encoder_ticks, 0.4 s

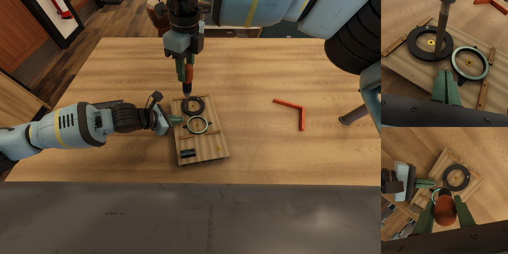R joints 134 5 -94 71 -75 92 7, 544 19 231, -1 1 -100, 86 -51 -2, 37. L joints 89 46 -83 118 48 -35 -160, 497 49 48, 40 -68 -61, -86 -51 0, 2. Torso joints 370. Base. Camera 195 1 496, 51 1 -86, 1 -100 0
3568,2107,983,2861,1193,3094,2124,37,3055,2571,1099,3385,2590,1649,226,2,370,0,0,2048

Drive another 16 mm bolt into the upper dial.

3572,2105,980,2871,1186,3092,2133,0,3053,2569,1097,3384,2588,1646,228,0,370,0,0,2048
